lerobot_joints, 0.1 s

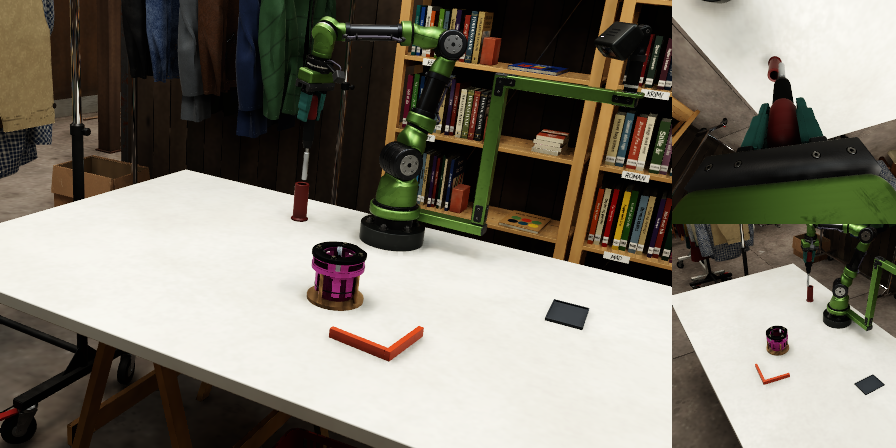R joints 38 -25 -25 117 -45 95 17, 48 -250 298, -3 -16 -99, 96 -27 1, 35. Camera 1676 620 633, -86 -40 -32, -45 89 9
{"j1.pos": 38.5, "j2.pos": -25.0, "j3.pos": -25.0, "j4.pos": 117.0, "j5.pos": -45.1, "j6.pos": 94.6, "j7.pos": 17.4, "grip.pos": 37}

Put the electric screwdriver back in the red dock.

{"j1.pos": 41.2, "j2.pos": -22.9, "j3.pos": -28.8, "j4.pos": 118.2, "j5.pos": -44.4, "j6.pos": 90.2, "j7.pos": 21.6, "grip.pos": 0}
